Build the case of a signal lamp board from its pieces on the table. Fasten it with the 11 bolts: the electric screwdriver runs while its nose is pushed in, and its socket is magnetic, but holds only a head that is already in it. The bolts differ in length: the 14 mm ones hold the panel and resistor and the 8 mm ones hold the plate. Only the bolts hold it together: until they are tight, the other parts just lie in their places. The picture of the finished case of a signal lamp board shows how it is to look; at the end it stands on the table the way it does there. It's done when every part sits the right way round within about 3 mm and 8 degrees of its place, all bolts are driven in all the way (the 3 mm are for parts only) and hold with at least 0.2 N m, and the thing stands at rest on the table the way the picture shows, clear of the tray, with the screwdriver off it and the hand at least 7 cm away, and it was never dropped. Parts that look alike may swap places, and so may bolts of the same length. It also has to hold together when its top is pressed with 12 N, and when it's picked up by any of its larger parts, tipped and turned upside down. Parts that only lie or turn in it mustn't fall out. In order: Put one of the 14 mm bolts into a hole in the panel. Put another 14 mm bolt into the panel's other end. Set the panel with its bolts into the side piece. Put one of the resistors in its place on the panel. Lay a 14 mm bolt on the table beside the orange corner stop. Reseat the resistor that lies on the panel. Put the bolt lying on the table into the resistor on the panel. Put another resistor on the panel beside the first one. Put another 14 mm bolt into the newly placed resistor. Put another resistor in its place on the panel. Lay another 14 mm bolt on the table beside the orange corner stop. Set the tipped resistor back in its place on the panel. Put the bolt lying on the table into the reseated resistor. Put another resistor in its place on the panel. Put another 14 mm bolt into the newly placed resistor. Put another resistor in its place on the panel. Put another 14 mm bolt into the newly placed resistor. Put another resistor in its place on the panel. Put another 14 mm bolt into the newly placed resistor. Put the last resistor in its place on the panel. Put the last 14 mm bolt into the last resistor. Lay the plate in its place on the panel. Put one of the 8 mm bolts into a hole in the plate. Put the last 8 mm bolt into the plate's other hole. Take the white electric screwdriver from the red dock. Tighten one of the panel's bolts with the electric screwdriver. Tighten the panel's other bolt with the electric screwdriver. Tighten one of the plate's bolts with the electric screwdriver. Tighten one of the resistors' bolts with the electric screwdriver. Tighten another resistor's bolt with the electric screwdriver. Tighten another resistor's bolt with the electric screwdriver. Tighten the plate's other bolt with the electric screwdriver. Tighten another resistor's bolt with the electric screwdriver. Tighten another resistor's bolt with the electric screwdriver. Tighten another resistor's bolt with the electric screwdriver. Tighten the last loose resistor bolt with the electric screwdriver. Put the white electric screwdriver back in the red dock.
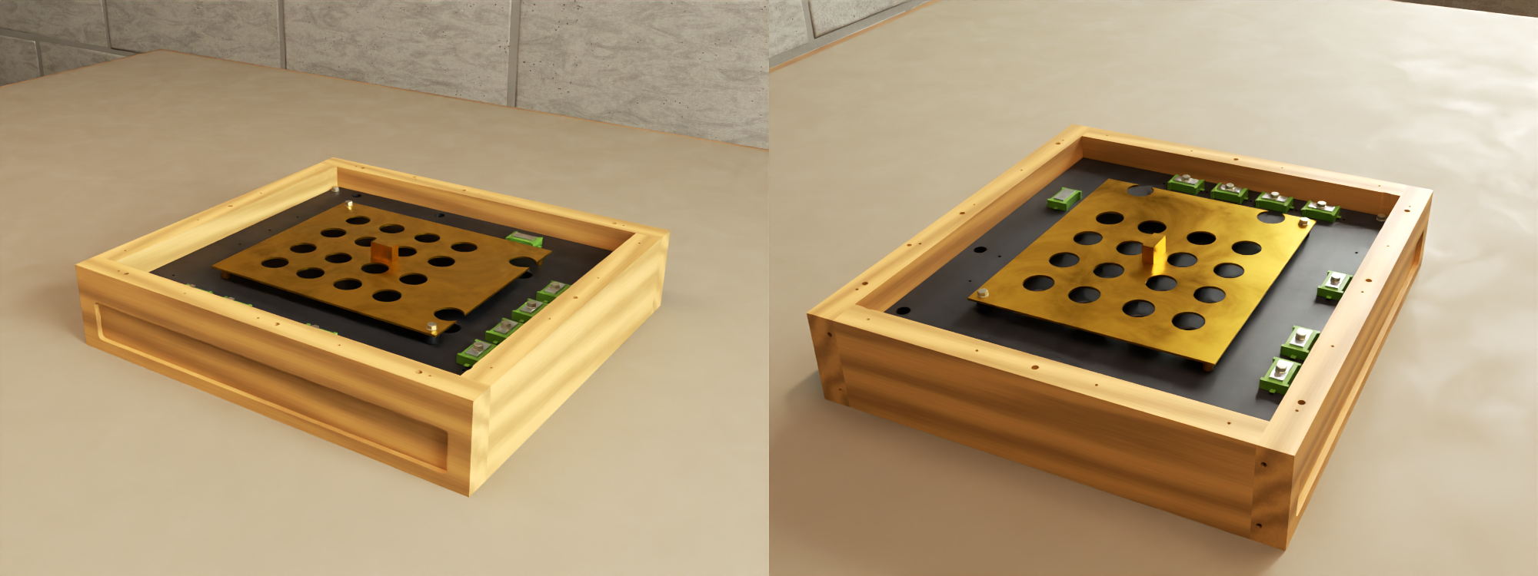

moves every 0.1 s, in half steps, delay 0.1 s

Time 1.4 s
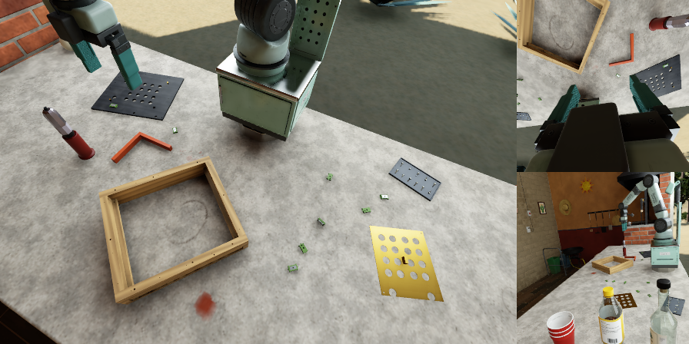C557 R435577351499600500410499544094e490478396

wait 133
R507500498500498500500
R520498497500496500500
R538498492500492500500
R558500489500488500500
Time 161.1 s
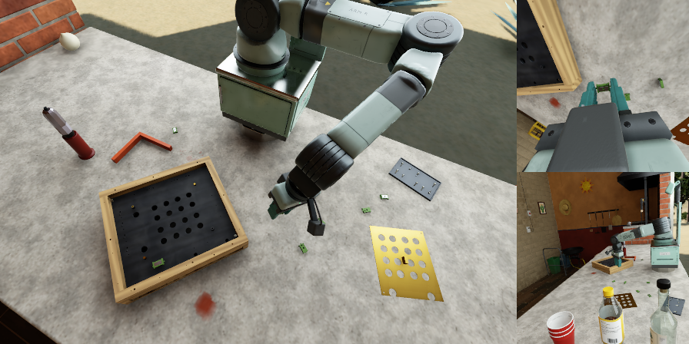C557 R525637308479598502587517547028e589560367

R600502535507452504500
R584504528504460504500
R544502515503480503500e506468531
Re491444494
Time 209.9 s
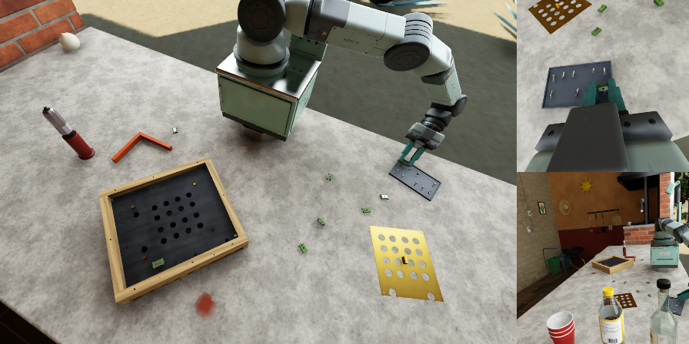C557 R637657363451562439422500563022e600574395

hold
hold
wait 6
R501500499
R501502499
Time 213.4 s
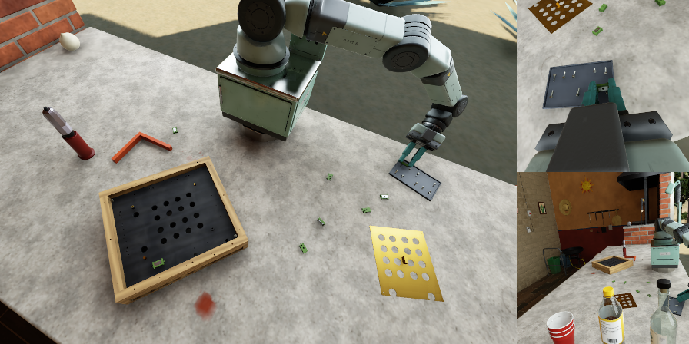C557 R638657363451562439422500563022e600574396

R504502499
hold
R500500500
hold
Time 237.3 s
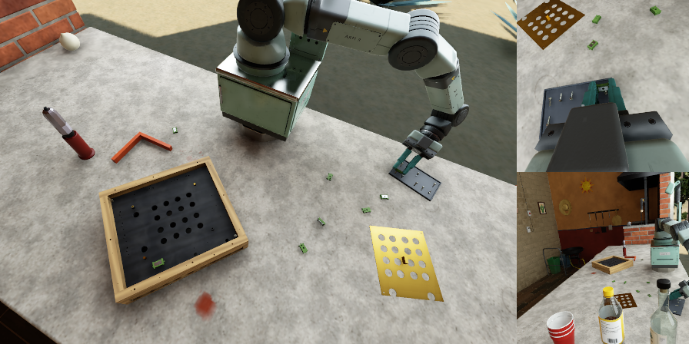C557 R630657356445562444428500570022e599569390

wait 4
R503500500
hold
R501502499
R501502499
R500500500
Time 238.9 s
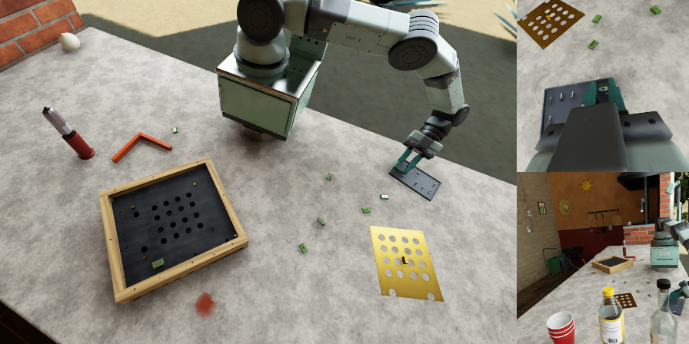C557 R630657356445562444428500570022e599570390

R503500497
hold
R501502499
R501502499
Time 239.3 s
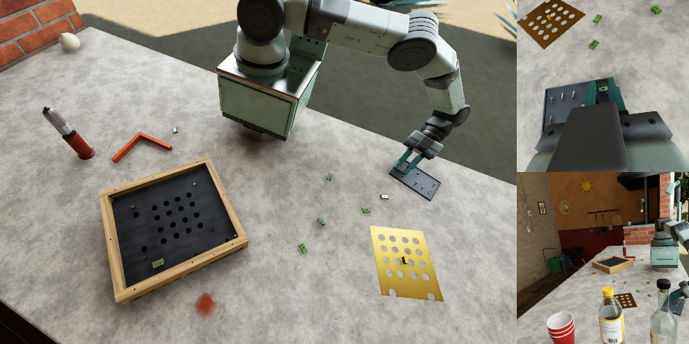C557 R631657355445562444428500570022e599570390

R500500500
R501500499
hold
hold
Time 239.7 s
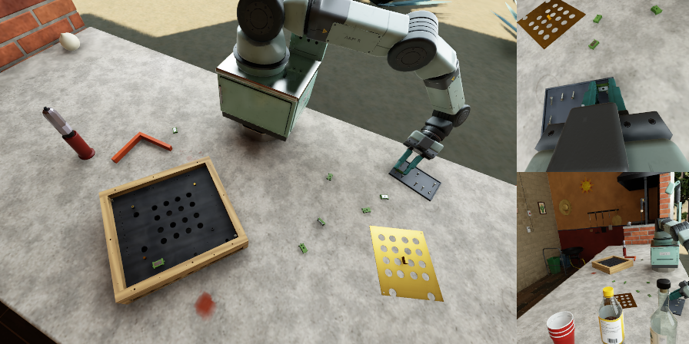C557 R631657355445562444428500570022e599570390

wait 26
R499490499
R499478499
R501468499503498500500
R501466499509494503500
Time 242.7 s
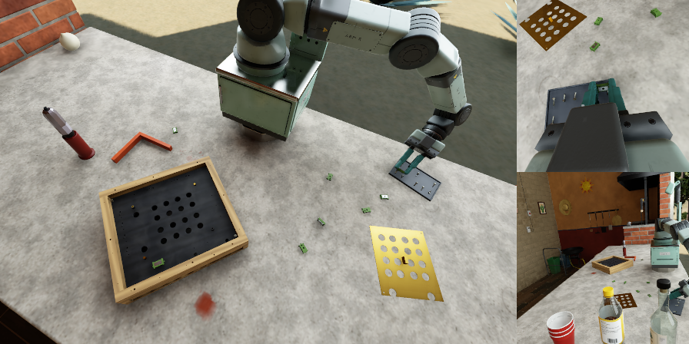C557 R631655355446562444428500569022e599568390

R507472496521484507500
R511484491536472512500
R513494487544464515500
R514498488545460513500
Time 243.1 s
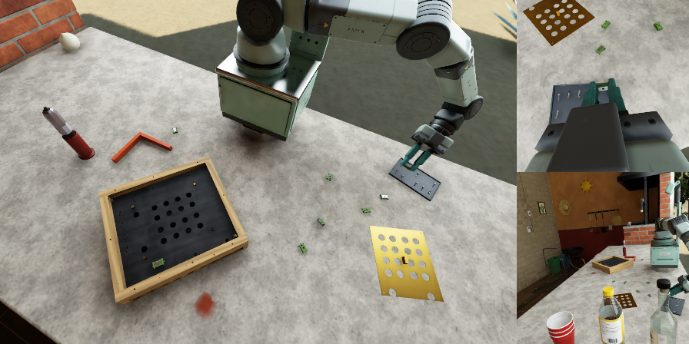C557 R632649354449568447420486559022e597560386

R513498490545456511500
R515498490544454509500
R514498488543454508500
R514500488543452508500
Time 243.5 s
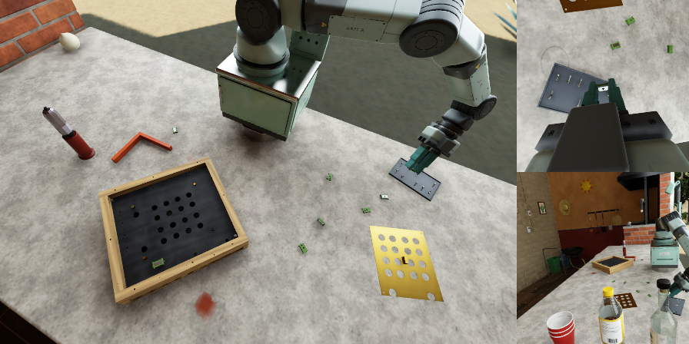C557 R635649351458580457409464522022e594554377

R514500488540450505500e474490452
R515500490537448502500
R515500490535446501500
R515502490533446501500
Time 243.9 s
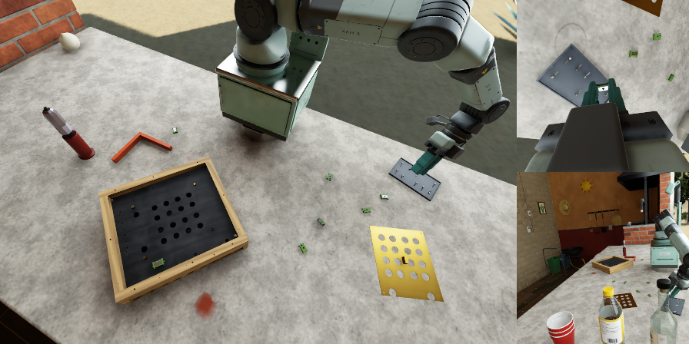C557 R638649349469590469412461475022e588551367

R515502490532444498500
R514502491531444497500
R515502490528444494500
R515502490527442492500e470512457
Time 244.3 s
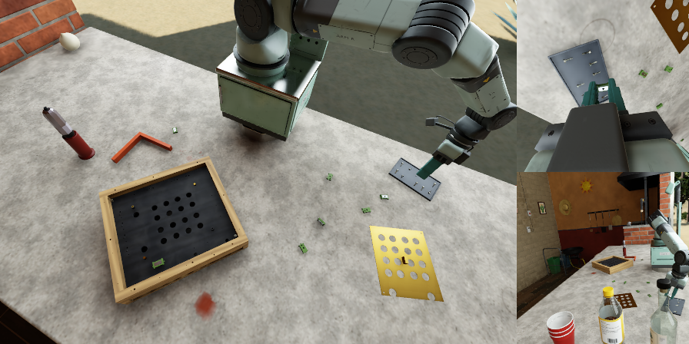C557 R642649347481596481431473433022e583551359

R515502490524442490500
R517502488522442488500
R515502490520442486500
R514502488520440483500
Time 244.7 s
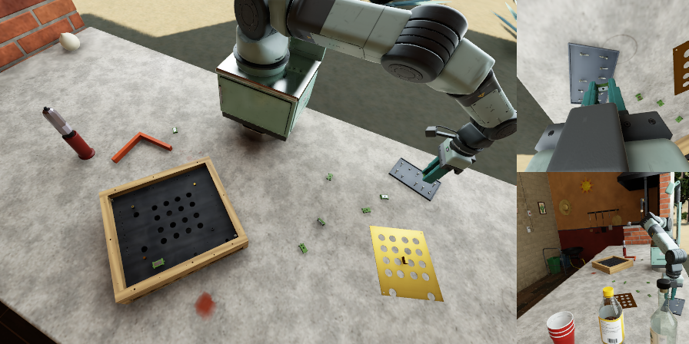C557 R645649345493600493466491406022e576553351

R514502488517440483500
R517502488514442480500
R515504490511442477500e468534469
R514504488509440476500
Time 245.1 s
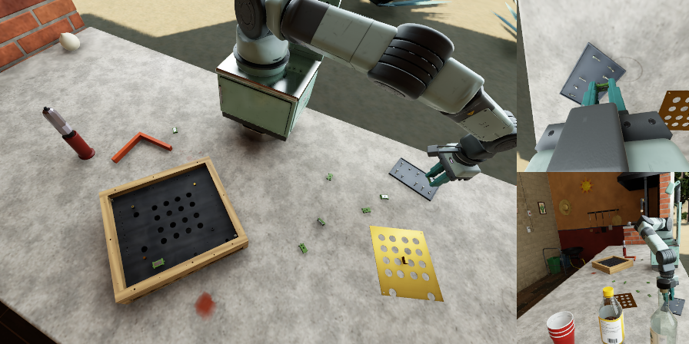C557 R649650342507600506510505401022e570558344

R515506490508442474500
R515508490505446474500
R513508490502456477500
R508508494503468483500
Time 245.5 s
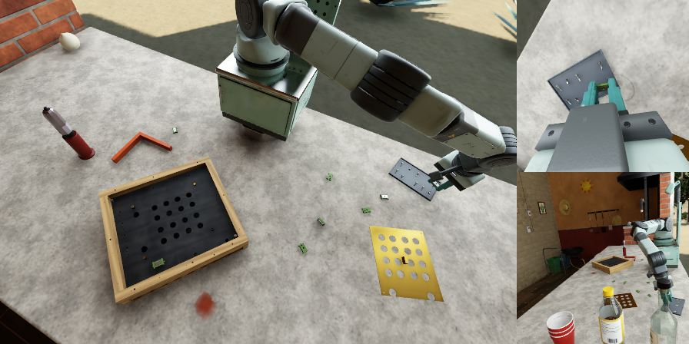C557 R652651340520596518553504415022e564566338

R506508497501480490500
R503504500500490494500
hold
R499500499
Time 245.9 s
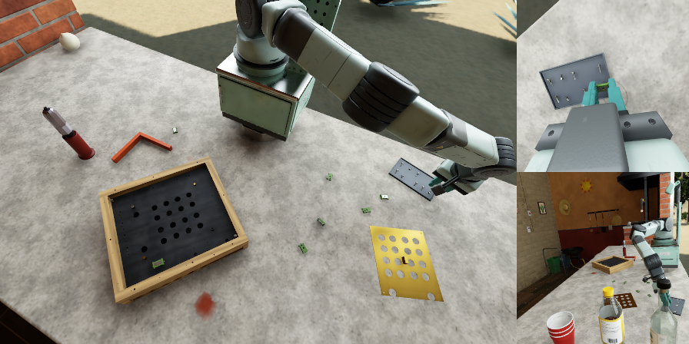C557 R653652339526594522566500425022e562570337

hold
R500500500
hold
hold
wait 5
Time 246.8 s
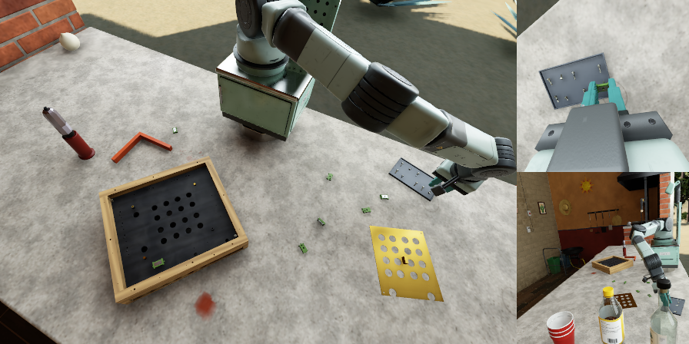C557 R653652339526594522567499425022e562570337

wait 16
R500502500504500496500
R500506500510500490500
R500508500512500484500
R501508499514500483500
R501506499515500484500
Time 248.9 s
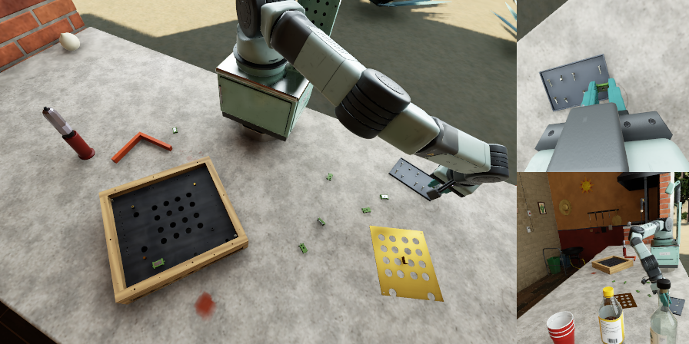C557 R653653339532591528567499425022e558574335

R499506499515500484500
R499506499512502484500
R500506500512500484500e473542493
R500508500513500487500
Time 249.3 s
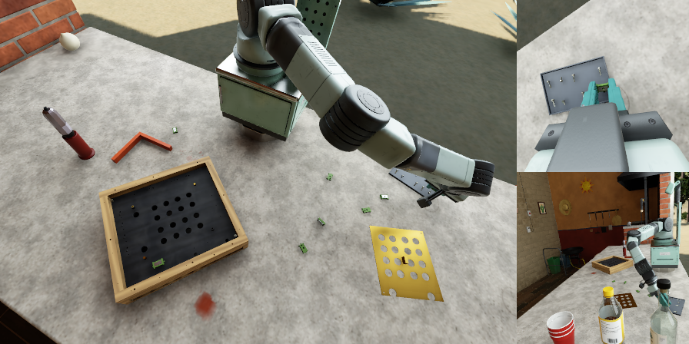C557 R653655339543583537566499425022e552580332

R500506500511500488500
R500504500507500493500
R500504500504500496500
R500506500
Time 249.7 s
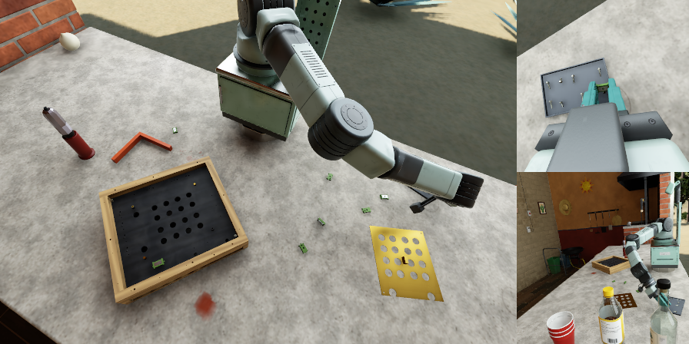C557 R653656338549576543566499425022e549588332

R499506499501500499500
R500504500
R500506500
R500506500
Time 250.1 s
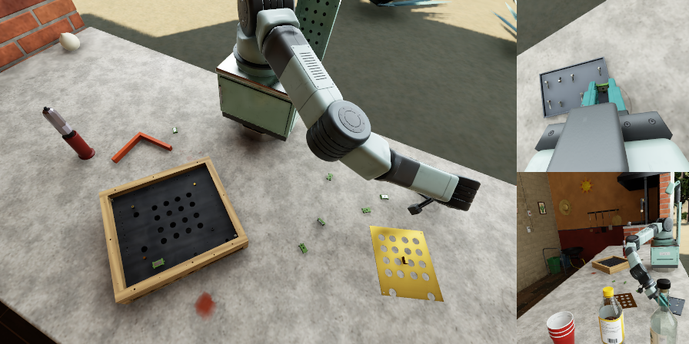C557 R653657338550575544566500425022e548589332

R500500500
hold
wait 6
R499500501
hold
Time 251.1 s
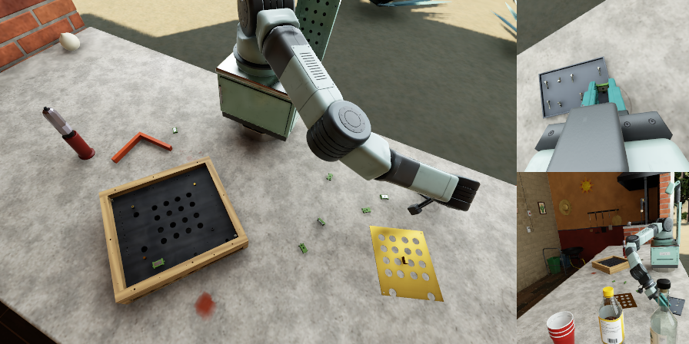C557 R653657338550575544566499425022e548589332

R499502501
hold
R499504501
R499506501
R500500500
hold
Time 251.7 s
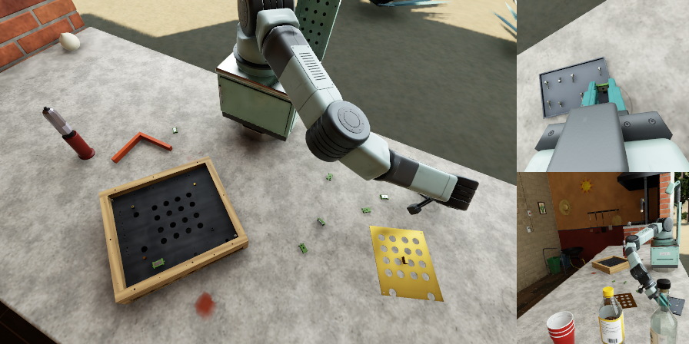C557 R653657339550574544566499425022e548589332

hold
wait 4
R499500501
hold
R499500501
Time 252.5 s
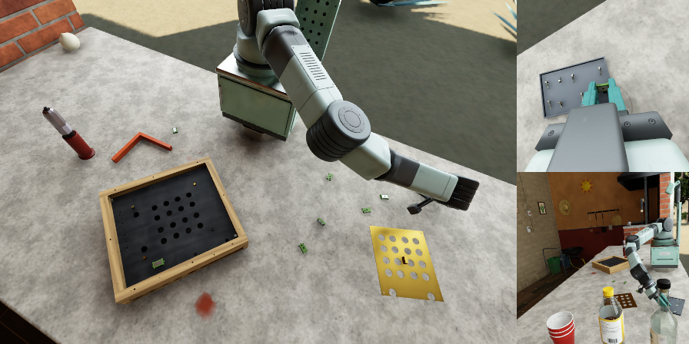C557 R653657339550575544566499425022e548589332

R499502501
hold
R499504501
R499506501
R500500500
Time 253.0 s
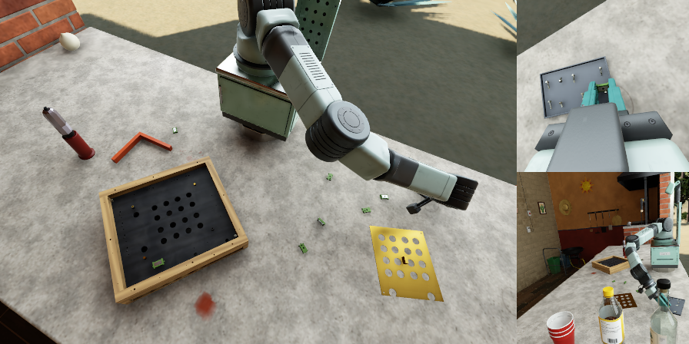C557 R652658339550574544566499425022e548589332

hold
hold
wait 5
R499500501
R497500503
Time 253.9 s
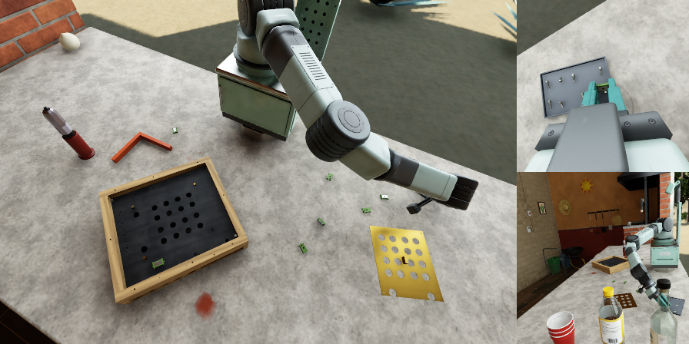C557 R652657339550575544566500425022e548589332

hold
R499502501
R500504500
R500506500
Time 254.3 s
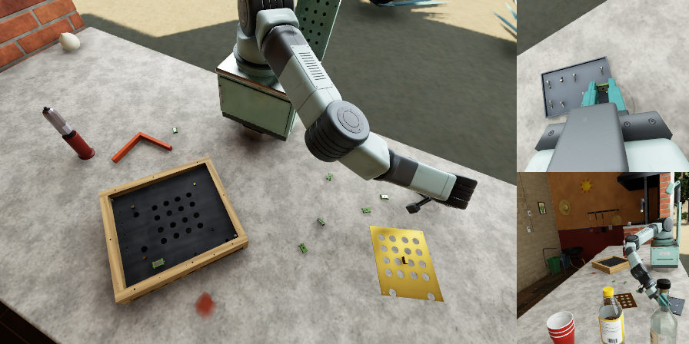C557 R652657339550575544566499425022e547589332

R500500500
hold
hold
hold
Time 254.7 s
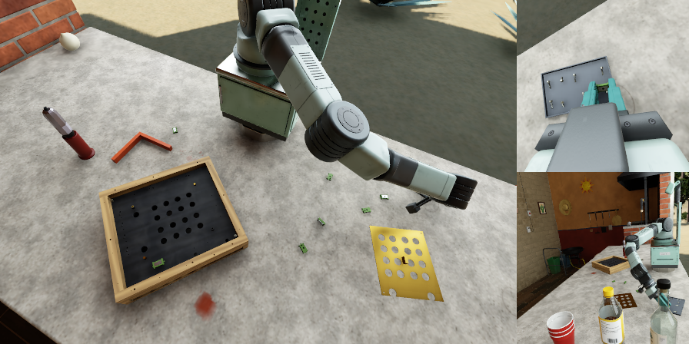C557 R652657339550575544566500425022e547589332

hold
hold
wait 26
R500492500
R500480500
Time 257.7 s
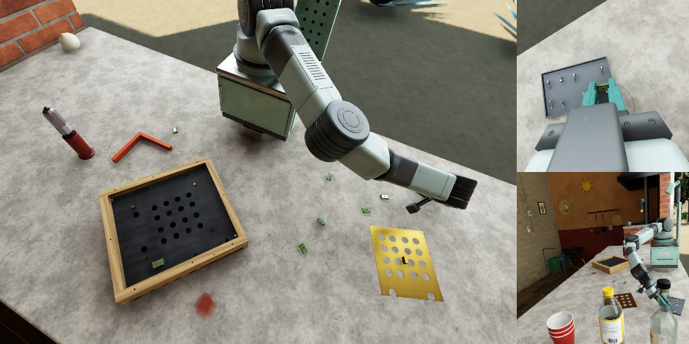C557 R652657339550575544566500425022e547589332

R500472500
R500470500499500501500
R503480500489500512500
R506492497476500527500
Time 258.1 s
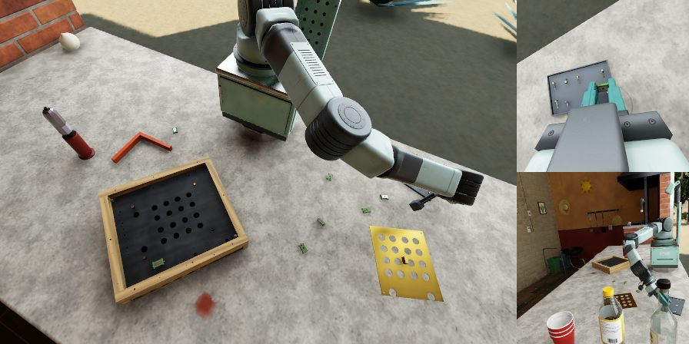C557 R652652339550575543566499425022e546585330

R506502497475500529500
R504504496479500522500
R503504497487500513500
R500502500493500507500
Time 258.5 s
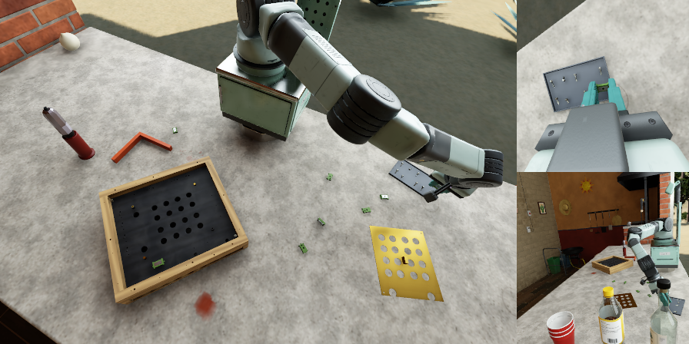C557 R653652339535589530566499425022e556574334

R500502500
hold
hold
hold
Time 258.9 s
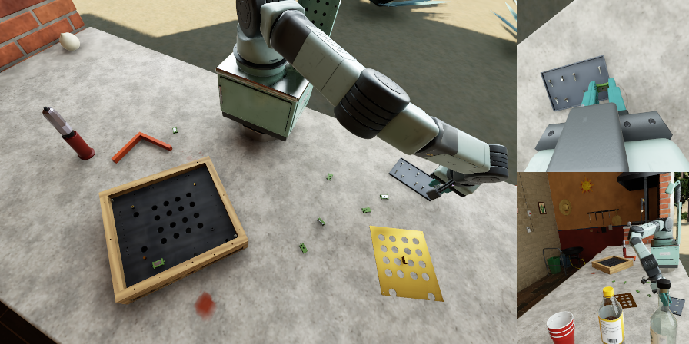C557 R653652339532591527566499425022e558572335

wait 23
R500502500504500496500
R499504499508500491500
R499506499513502487500
R500506500514502486500
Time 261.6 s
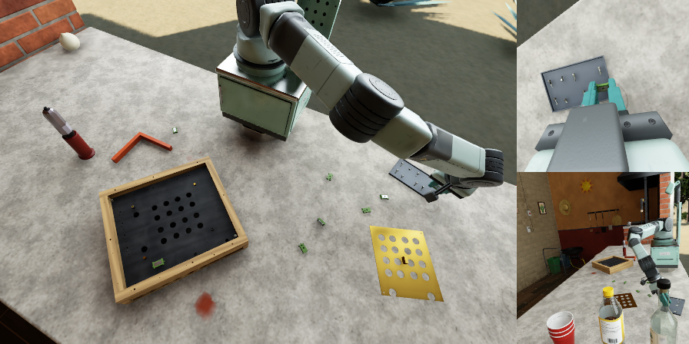C557 R653653339536588531566499425022e556574334

R499506499512500484500
R499508499514500483500
R500506500515500484500
R500506500514500486500
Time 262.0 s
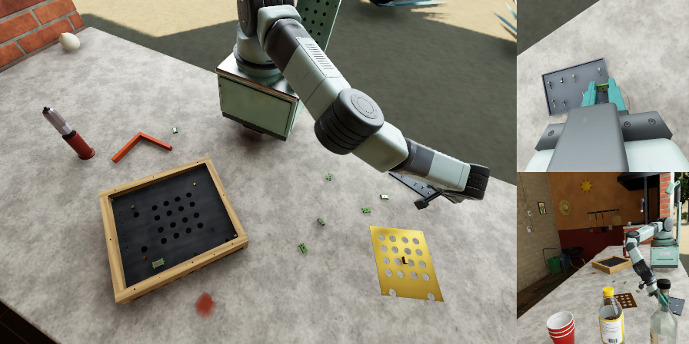C557 R653654338546579540566499425022e550581331

R497506500511500486500
R497506500510500487500
R499504499508500491500
R500506500506500494500
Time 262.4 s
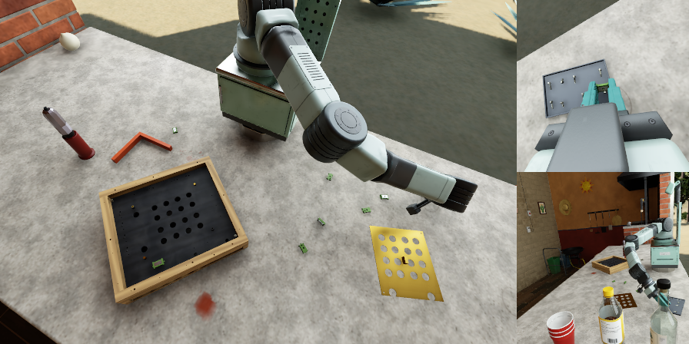C557 R652655338554571546566499425022e546589331

R500506500
R500506500501500499500
R500504500
R500506500
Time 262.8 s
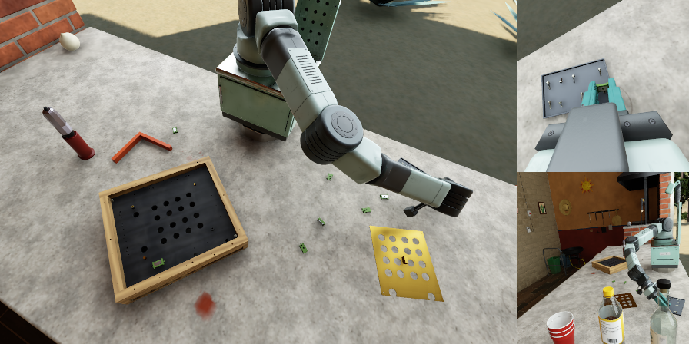C557 R652657338555569547566499425022e545592332

R501506499
R500506500
R499500501
hold
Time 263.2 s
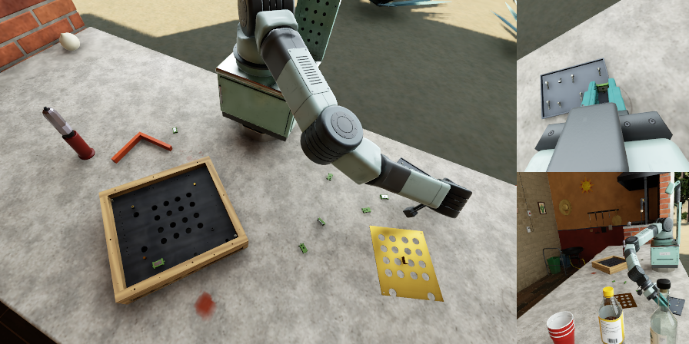C557 R652657338556568547566499425022e546592332

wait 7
R499500501
R499502501
hold
R500500500
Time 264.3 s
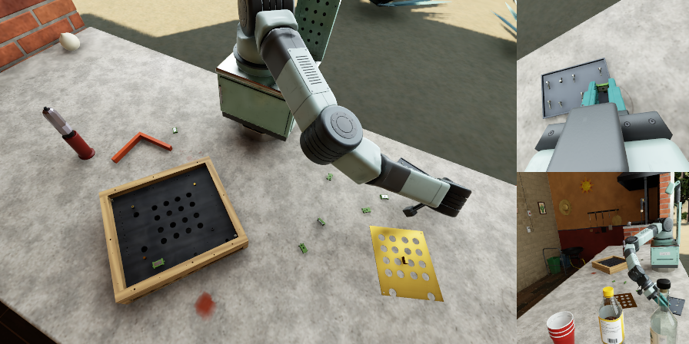C557 R652657339555569547566499425022e545592332

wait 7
R499500501
hold
R499500501
R499502501
hold
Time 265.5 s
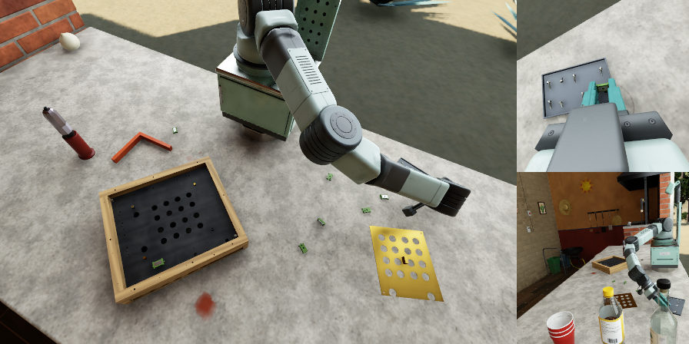C557 R652657339555569547566499425022e545592331

R500504500
R500506500
R500500500
hold
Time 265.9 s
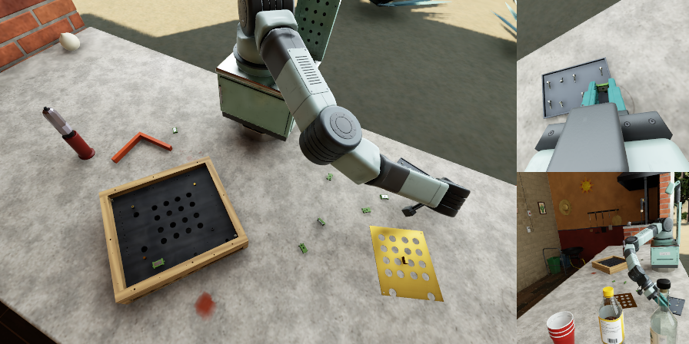C557 R652657339555568548566499425022e545592331

hold
hold
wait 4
R499500501
R499500504
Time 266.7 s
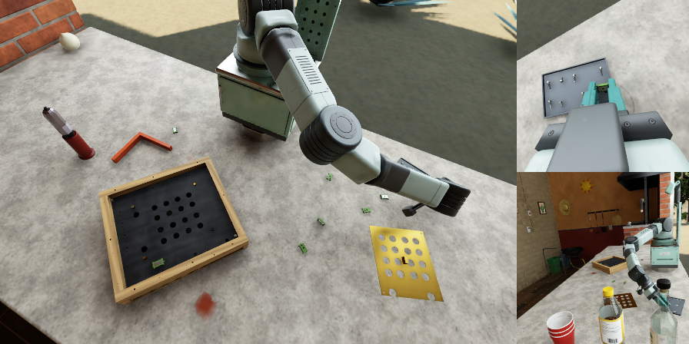C557 R652657339555569548566499425022e545592331

R500502503
R499504501
R500506500
R500500500
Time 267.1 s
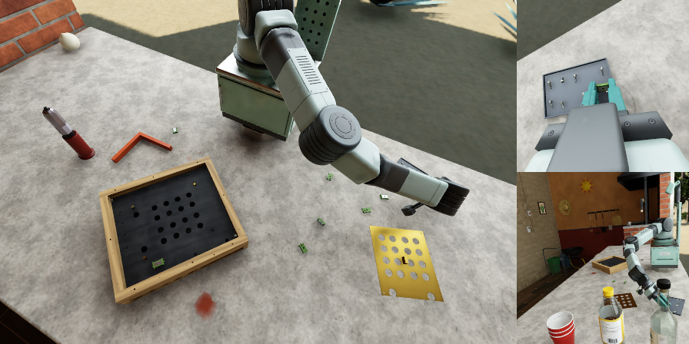C557 R652657339555568548566499425022e544592331

hold
hold
hold
hold
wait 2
